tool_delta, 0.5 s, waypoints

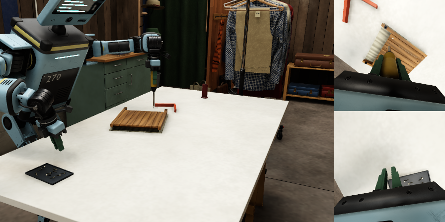R -409 499 1161, 14 95 29, 80 6 -59, 13. L -65 354 1736, 0 100 0, 23 0 -97, 34. Base. Camera 1328, 0 29 96, 100 -2 0

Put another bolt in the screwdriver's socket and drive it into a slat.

R408504479491463508497 L501499500500500500491 B500500500
